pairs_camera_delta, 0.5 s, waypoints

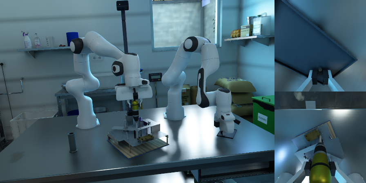R -12 75 1123, 8 99 14, -99 9 -8, 35. L 552 265 1301, 6 98 20, 5 20 -98, 11. Camera 572, -6 -98 -20

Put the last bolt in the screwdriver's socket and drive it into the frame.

R: position x=+0 y=-1 z=+0 rotation rx=-0.4 ry=+0.0 rz=+0.1 grip=-10 | L: position x=-5 y=-1 z=+0
